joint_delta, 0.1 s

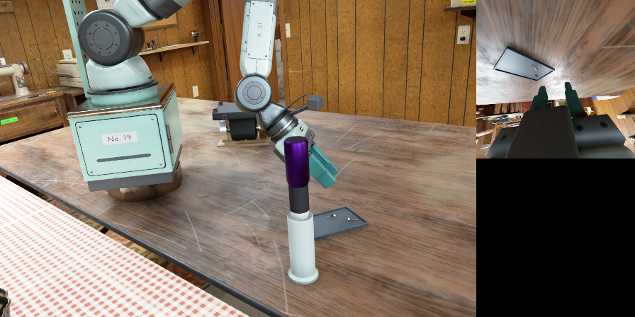R joints 6 56 -24 131 -22 -49 -152, 424 -234 76, 61 -20 -77, 33 95 1, 36. Camera 243 -975 408, 0 94 -35, 99 -4 -10

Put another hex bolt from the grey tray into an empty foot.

R527598463475530306485500
